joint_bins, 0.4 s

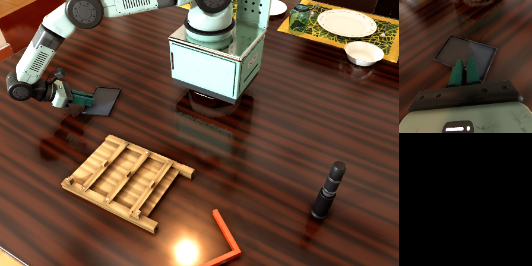R joints 47 87 7 51 -13 99 -3, 290 -350 24, -68 48 -56, 58 82 0, 12. Camera 919 451 813, -61 -34 -71, -49 87 0

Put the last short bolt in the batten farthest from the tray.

111 120 125 149 104 112 109 33
